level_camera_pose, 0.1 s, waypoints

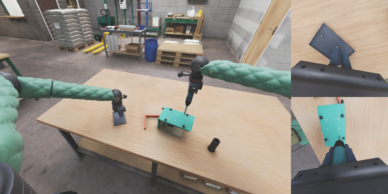R 268 467 570, -1 100 0, 32 0 95, 34. L -195 711 649, 3 100 7, 70 2 -71, 11. Base. Camera 759, 0 63 78, 100 0 0
R567617392499600500532500595034 L451678412503600507570502429011 B500500500

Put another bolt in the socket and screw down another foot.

R571617392499600501532500595000 L448681413500600500569500428011
